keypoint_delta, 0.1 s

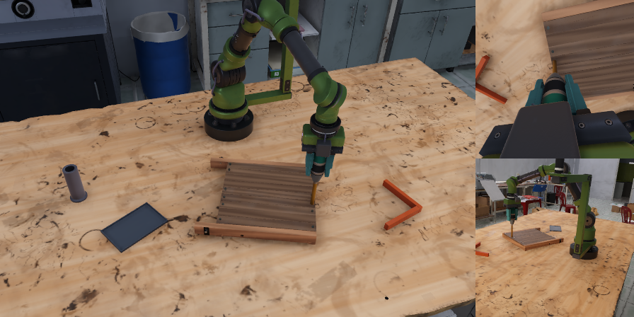R 201 700 806, 0 100 1, -99 0 10, 35. Camera 857, 0 64 77, 100 0 0

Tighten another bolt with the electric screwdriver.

R500505500465499503535499496
